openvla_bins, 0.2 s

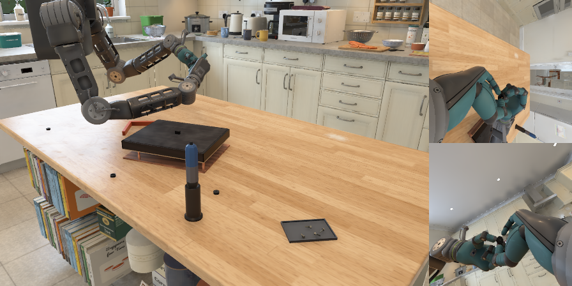R -78 -354 1552, -16 -38 91, 70 -70 -17, 15, tips 17 26 107, 17 68 108, 7 43 74, -10 40 66. L -81 -350 1544, 16 37 -91, -70 -60 -37, 4, tips 18 -33 106, 18 -60 108, 6 -44 64, -11 -43 57. Base. Camera 521, -1 -92 -38

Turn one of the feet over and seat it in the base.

129 131 120 128 128 128 44 128 126 128 128 129 128 128 128 128 128 128 128 128 128 128 128 128 128 0 128 128 128 128 128 128 128 128 128 128 128 128 128 128 128
